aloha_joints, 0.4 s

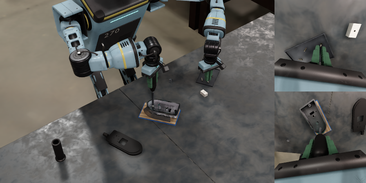R joints 119 24 -85 95 92 -96 51, 512 -84 964, 0 0 -100, 34 -94 0, 35. L joints 125 46 -124 98 91 -61 -138, 511 289 787, 0 0 -100, -14 -99 0, 7. Torso joints 398. Base. Camera 1573 -868 2164, -61 40 -69, 58 81 -4
[2.178, 0.811, -2.164, 1.714, 1.591, -1.064, -2.409, 0.06, 2.083, 0.425, -1.484, 1.653, 1.605, -1.667, 0.882, 0.32, 0.398, 0.000, 0.000, 0.000]

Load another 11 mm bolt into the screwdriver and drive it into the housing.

[2.155, 0.805, -2.166, 1.706, 1.576, -1.048, -2.399, 0.08, 2.075, 0.424, -1.488, 1.657, 1.597, -1.661, 0.884, 0.00, 0.398, 0.000, 0.000, 0.000]
